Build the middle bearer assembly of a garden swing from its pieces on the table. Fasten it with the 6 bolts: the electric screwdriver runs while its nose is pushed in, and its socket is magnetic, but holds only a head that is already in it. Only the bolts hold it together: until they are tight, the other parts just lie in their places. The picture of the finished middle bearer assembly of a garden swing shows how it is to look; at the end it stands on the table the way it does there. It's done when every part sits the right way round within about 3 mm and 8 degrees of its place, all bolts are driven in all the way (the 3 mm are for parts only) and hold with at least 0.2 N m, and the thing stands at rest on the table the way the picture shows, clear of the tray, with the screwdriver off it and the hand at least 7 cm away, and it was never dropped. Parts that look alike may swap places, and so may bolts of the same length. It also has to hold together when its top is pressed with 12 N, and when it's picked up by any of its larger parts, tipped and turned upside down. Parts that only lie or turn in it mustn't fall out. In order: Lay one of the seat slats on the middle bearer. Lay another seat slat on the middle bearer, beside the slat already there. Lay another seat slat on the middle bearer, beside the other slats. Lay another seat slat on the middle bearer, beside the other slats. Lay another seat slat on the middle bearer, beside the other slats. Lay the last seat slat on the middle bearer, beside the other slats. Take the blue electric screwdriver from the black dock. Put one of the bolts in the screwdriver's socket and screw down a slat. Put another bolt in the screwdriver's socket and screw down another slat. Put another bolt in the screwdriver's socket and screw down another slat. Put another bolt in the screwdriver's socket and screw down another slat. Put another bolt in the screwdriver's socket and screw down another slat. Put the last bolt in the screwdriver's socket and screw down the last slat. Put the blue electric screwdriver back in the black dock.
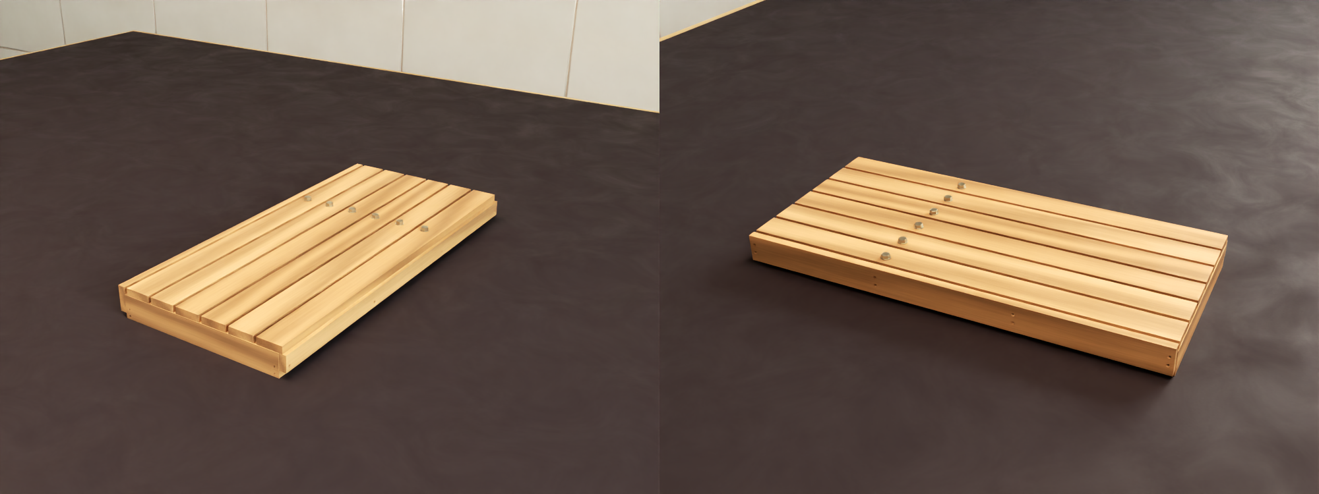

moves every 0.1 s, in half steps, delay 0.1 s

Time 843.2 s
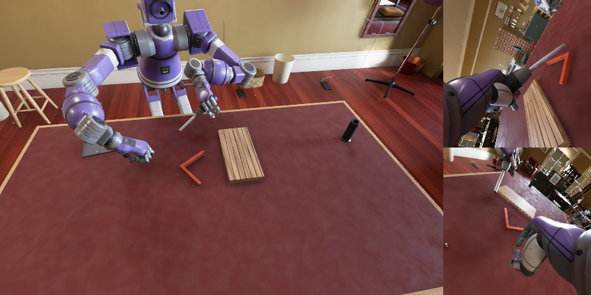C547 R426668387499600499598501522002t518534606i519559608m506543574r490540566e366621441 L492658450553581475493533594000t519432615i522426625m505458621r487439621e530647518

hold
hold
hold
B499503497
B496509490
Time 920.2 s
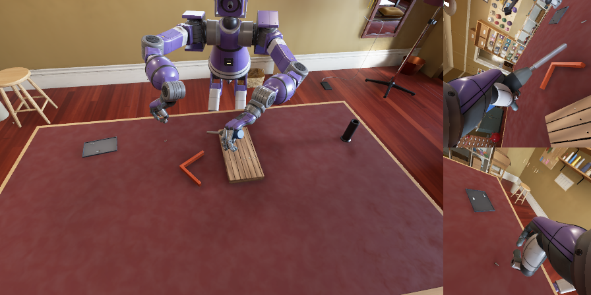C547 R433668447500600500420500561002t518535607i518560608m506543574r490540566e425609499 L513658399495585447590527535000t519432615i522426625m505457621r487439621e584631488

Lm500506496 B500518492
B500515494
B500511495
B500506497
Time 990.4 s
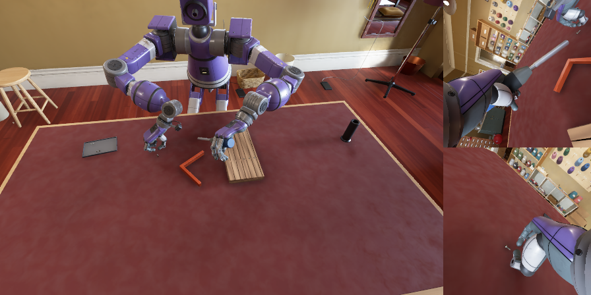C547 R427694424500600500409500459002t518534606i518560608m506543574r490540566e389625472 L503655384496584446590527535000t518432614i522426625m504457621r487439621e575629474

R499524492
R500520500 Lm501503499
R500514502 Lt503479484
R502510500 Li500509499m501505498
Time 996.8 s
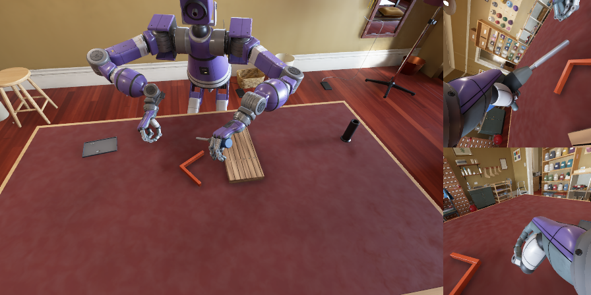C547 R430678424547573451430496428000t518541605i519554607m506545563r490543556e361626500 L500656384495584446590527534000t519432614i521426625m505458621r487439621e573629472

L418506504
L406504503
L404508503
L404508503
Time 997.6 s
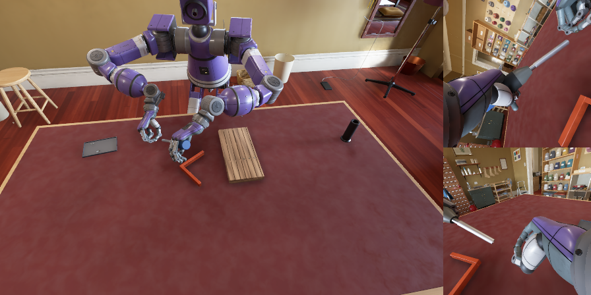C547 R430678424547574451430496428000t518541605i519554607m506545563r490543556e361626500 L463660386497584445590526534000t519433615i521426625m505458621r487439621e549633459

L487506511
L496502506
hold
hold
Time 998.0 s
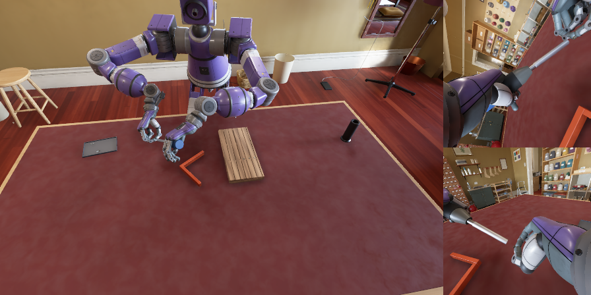C547 R430678424547573451430496428000t518541605i519554607m506545563r490543556e361626500 L459662388496584445590526534000t519433615i521426625m505458621r487439621e547635459

Rt500503499
Lt503479484
Rt500504498i501494496
hold
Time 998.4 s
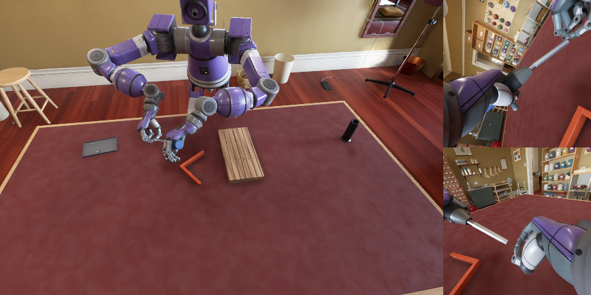C547 R430678424547573451430496428000t518541605i519554607m506545563r490543556e361626500 L459662388496584445590527534000t519433615i521426625m505458621r487439621e547635459

Lt502480485
hold
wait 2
R502498496
R507492491
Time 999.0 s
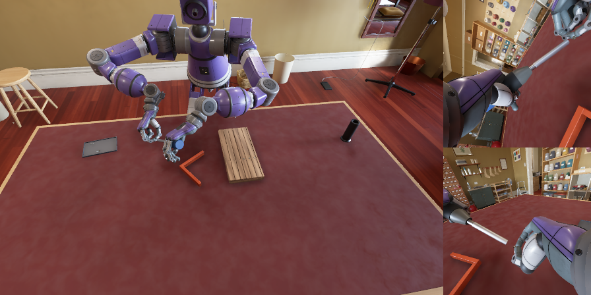C547 R430678424547574451430496428000t518541605i519554607m506545563r490543556e361626500 L459662388496584445590527534000t519432614i521426625m505458621r487439621e547635459

R511488491
R510488493t500504499
R508490493
R506492496
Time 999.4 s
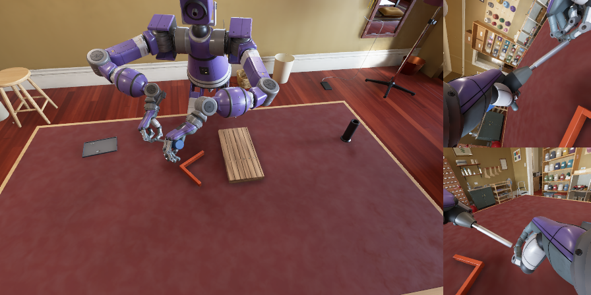C547 R432676422547573451430496428000t518541606i519554607m506545563r490543556e362625498 L459662388496584445590526534000t519432614i521426625m505458621r487439621e547635459

R504496498
hold
hold
R498500500t499502499i501496497
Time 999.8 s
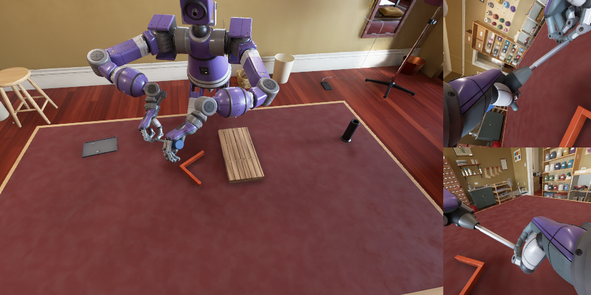C547 R433675421547573451430496428000t518541606i519554607m506545563r490543556e363625497 L459662388496584445590527534000t519432614i521426625m505458621r487439621e547635459

Rm500500502r500500501
Rm500500503r500499502
hold
Rm500500502r500499502 Lt502480486
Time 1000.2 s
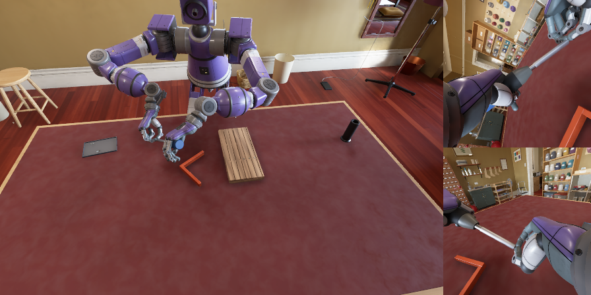C547 R432675421547573451430496428000t518541606i519554607m506545565r490542558e363625497 L459662388496584445590527534000t519432614i521426625m505458621r487439621e547635459

R498502502
R498502502500500498500t500502500
Lt503479485
hold
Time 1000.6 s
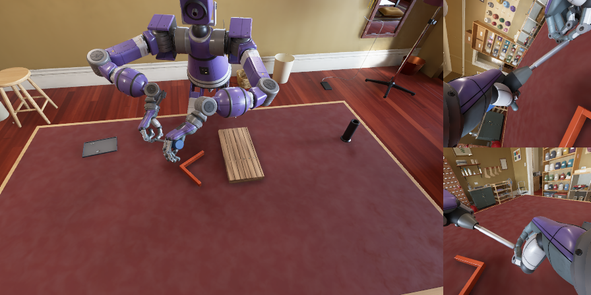C547 R432675421547573451430497428000t518541606i519554607m506544566r490541559e363625497 L459662388496583445590526534000t518433615i521426625m505458621r487439621e547636459

Rm500499501
hold
Rt500502499
Rt500503499i501495497m500501499 Lt503479484
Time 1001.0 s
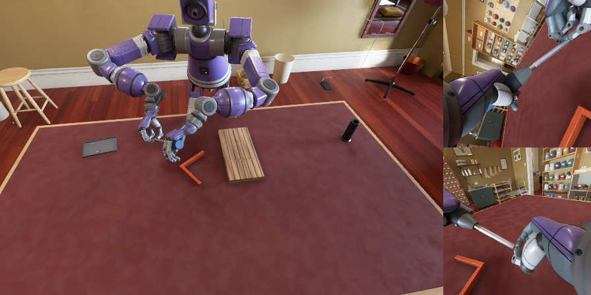C547 R432675421547573451430497428000t518541606i519554607m506544567r490541559e363625497 L459662388496583445590526534000t519433615i521426625m505458621r487439621e547635459

Rt500504498i501494496m500501498r500501499
Rt500505498m500501498r500501498
R500502500t500504499i501495497 Lt502480486
Rt500501500i501498499m500500501r500499500
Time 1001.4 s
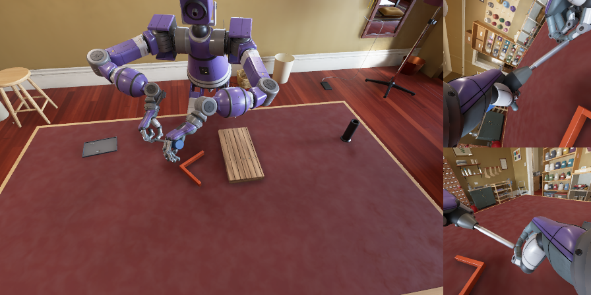C547 R432675421547573451430497428000t518541606i519554607m506545565r490542558e363625497 L459662388496583445590526534000t519432614i521426625m505458621r487439621e547635459

Rt500499500i500501500r500499502
Rt500498500 Lt503479484i500510498
Rt500497500i500502500r500500501
Rt500497500i500503500
Rt500497500
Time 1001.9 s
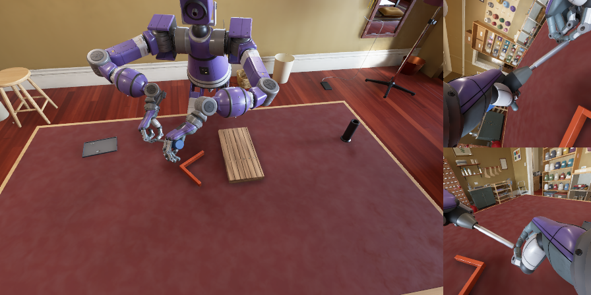C547 R432675421547573451430497428000t518540606i519555607m506545566r490541559e363625497 L459662388496583445590526534000t519432615i522426625m505458621r487439621e547635459

Rm500499503r500499502 Lt502480486
Rt499498500i499501500m500499505r500499504
R496502504m500500505r500499505
R491506509m500500502r500500504 Lt503479485
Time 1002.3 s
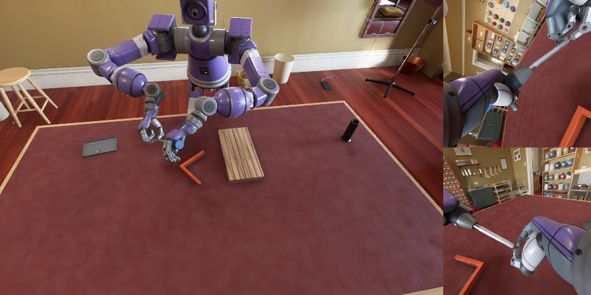C547 R432675421547573451430497428000t518537606i519558607m506544569r490540561e363625497 L459662388496583445590527534000t519433615i522427625m505458621r487439621e547635459

R491508511t500499500m500500502 Lt503479484
R493506509m500500502
R494504504m500500502r500500501
R498502502m500500502
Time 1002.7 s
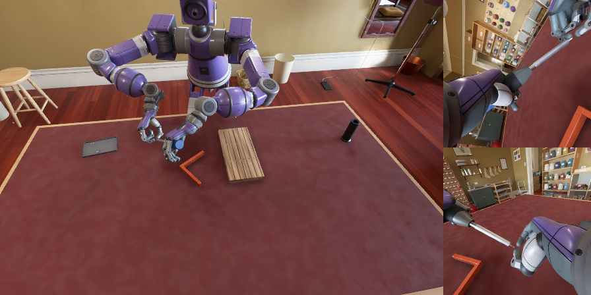C547 R430677423547573451430497428000t517536606i518559607m506543572r490540565e361626499 L459662388496584445590527534000t519432615i522427625m505458621r487439621e547635459

hold
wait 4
R498500502t500499500i500501500
R493500513
R484500523500500502500e488492521 L502496500
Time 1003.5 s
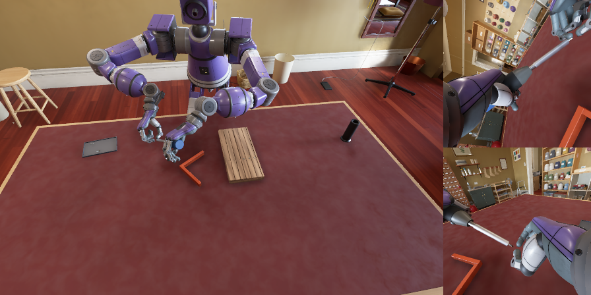C547 R430677424547573451430497428001t517535606i518559607m507543574r490540566e361626500 L459662388496584445590527534000t519432614i522426625m505458621r487439621e547635459

R466504533500496506500 L510492499500500498500
R451506536501492510500 L524488498496498494500
R440508523501484518500 L542482505491496487500
R438506503502478524500 L557478514484494479500
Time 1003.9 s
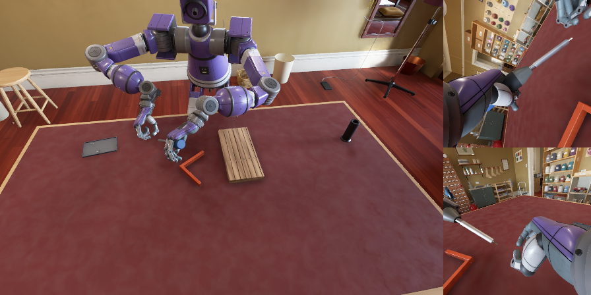C547 R423678430545575452433494426002t517535606i518559608m506543574r490540566e356624509 L461661388499583444591525534000t519432614i522426625m505458621r487439621e548634459

R435502493502476526500 L569476517480492475500
R431502493502476526500 L578474518480492471500
R429504495502476524500 L580474520480492471500
R429506495504474524500 L582476522478490472500
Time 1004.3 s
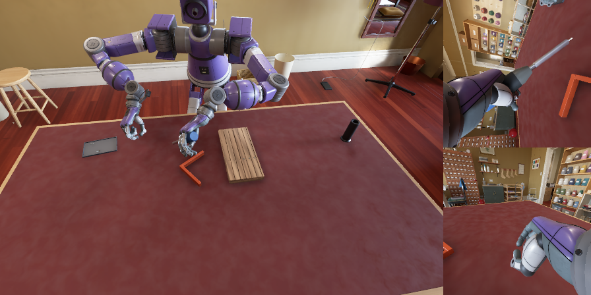C547 R408679430538584461449484416002t517535606i518559608m506543574r490540566e352620520 L477656390516572433592514536000t519432614i522426625m505458621r487439621e558632463

R431508493506474526500 L584476524478490472500e552482530
R435506491506474524500 L584478522480492471500m500506496
R435506489506474522500 L586480520480492471500t502480485
R439506490506472522500 L582484520480490473500
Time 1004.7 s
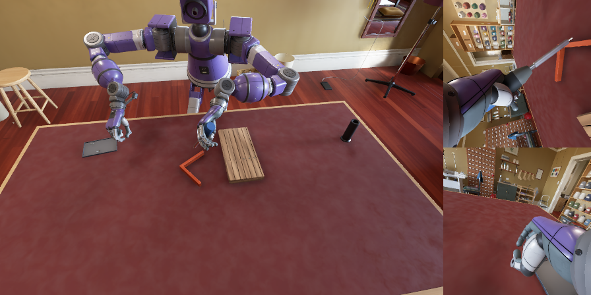C547 R392681429529591471470480407002t517535606i518559608m506543574r490540566e350618527 L496650395534554423591501541000t519432614i522426625m505458621r487439621e570628470

R435506493508472521500e500480500 L586484520478490474500m500505498
R431506493510472521500 L588482522478492472500
R433506495510472521500 L582482520478492474500
R431510495509470519500 L573488517480492475500m500506497
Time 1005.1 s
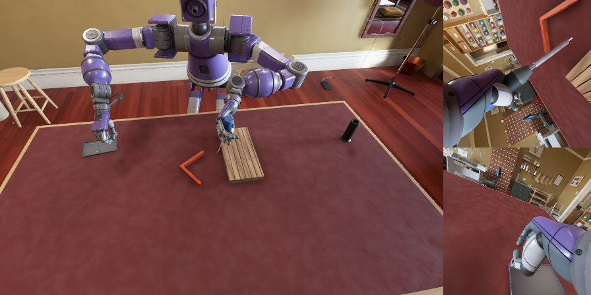C547 R378682427519596481493482402002t517535606i518559608m506543574r490540566e350614527 L515645399548531418587490547000t519432614i522426625m505458621r487439621e581626480

R433514491509470517500 L557494514485494481500
R435520491511470517500 L539508509489496487500
R441526492513470517500 L518518505
R446528496511472515500 L506520502500498498500
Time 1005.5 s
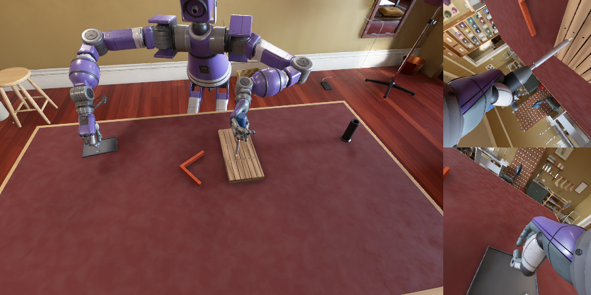C547 R362686426508599492517490402002t517535606i518559608m506543574r490540566e351614523 L529644402555513417583484553000t519432614i522426625m505458621r487439621e588626489

R458522497509478511500
R474514496507486508500 Lt503480485
R488506497
R496502500500498502500 L500500500
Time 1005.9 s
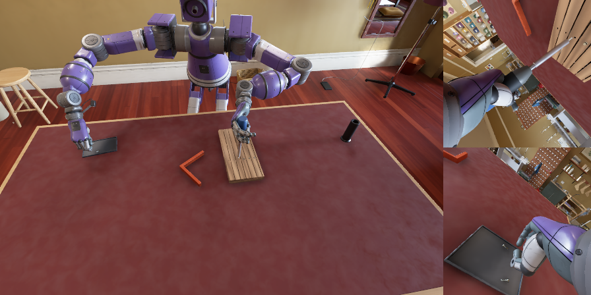C547 R353691425501600500533499406002t517535606i518559608m506543574r490540566e353616516 L529647402556512418583483554000t519432614i522426625m505458621r487439621e588627489

hold
Lm500506496
hold
R500500500
Lm500505498
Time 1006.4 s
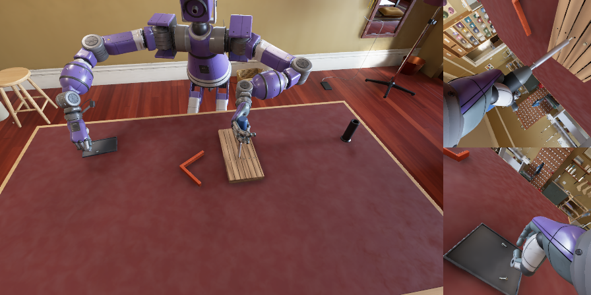C547 R352691425500600500534500406002t517535606i518559608m506543574r490540566e353617515 L529647402556512418583483554000t519432614i522426625m505459620r487439621e588627489

hold
hold
Lm500506497
hold
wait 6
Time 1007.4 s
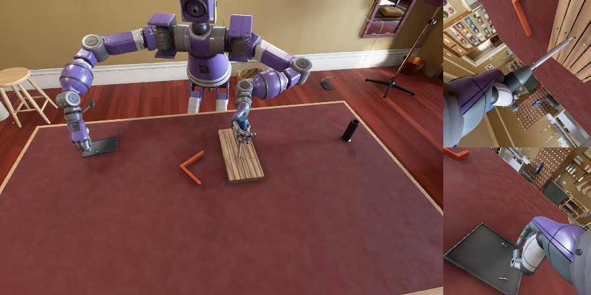C547 R352691425500600500534500406002t517535606i518559608m506543574r490540566e353617515 L529647402556512418583483554000t519432614i522426625m505458621r487439621e588627489

L504502500
L506504498
L506504498
L504502500m500506496
L502502502
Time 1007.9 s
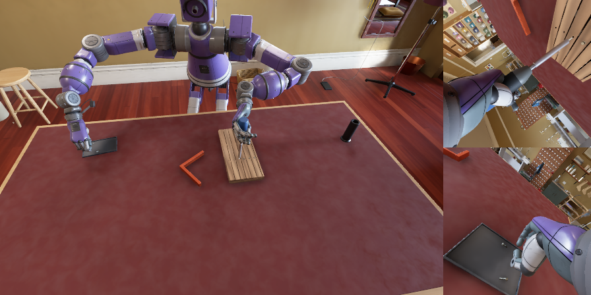C547 R352691425500600500534500406002t517535606i518559608m506543574r490540566e353617515 L530648402556512418583483554000t519432614i522426625m505458621r487439621e588627490

hold
L498502502m500505498
L498504502
hold
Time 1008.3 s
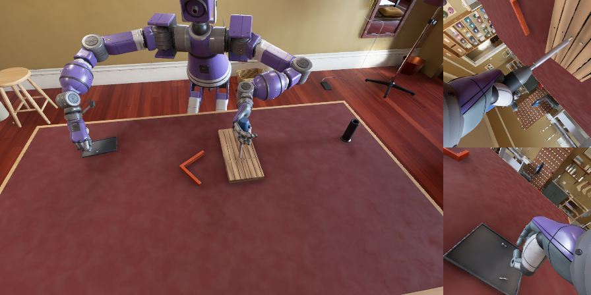C547 R352691425500600500534500406002t517535606i518559608m506543574r490540566e353617515 L531648402556512418583483554000t519432614i522426625m505459620r487439621e588627490

Lm500506497
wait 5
L500498500
L500496500
L500494500498500500500
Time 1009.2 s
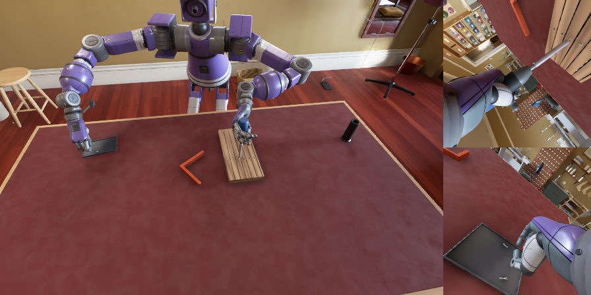C547 R352691425500600500534500406002t517535606i518559608m506543574r490540566e353617515 L531649402556512418583483553000t519432614i522426625m505458621r487439621e588627490

hold
L500498498
hold
L500502500
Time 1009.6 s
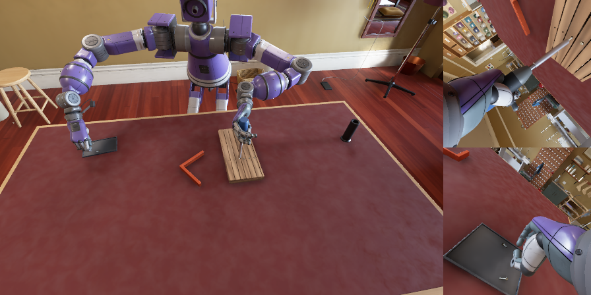C547 R352691425500600500534500406002t517535606i518559608m506543574r490540566e353617515 L531648402556511418583483554000t519432614i522426625m505458621r487439621e588627490

L500504500m500506496
hold
L500502500
Lm500505498
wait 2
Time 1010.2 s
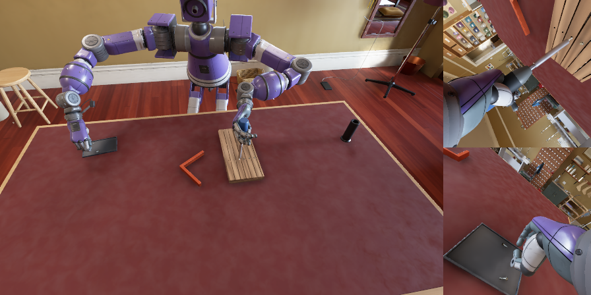C547 R352691425500600500534500406002t517535606i518559608m506543574r490540566e353617515 L531648402556512418583483554000t519432614i522426625m505458621r487439621e588628490

Li499510499m500506497
hold
hold
Li499511498
L500498500
L500496500
L498494500
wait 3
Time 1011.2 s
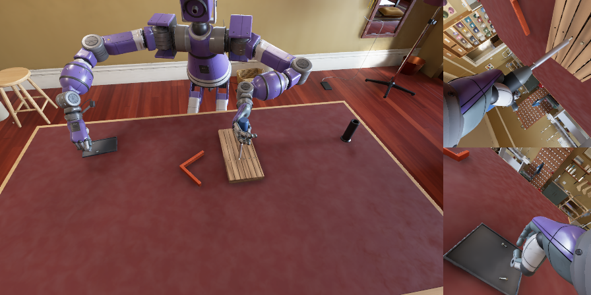C547 R352691425500600500534500406002t517535606i518559608m506543574r490540566e353617515 L530648402556511418583483554000t519432614i521426625m505458621r487439621e588627490

L500502500
L500506500
hold
hold
hold
